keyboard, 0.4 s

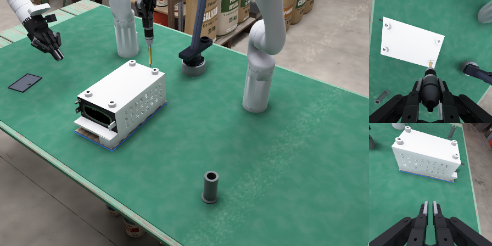R -462 652 1144, 57 71 -42, -42 -19 -89, 8. L -114 485 1079, -1 100 0, 29 1 96, 29. Camera 826, 0 65 76, 100 -1 0

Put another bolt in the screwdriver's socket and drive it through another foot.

R> a76 f30 w24 i7 q6 j16 L> d10 f7 w3 x29
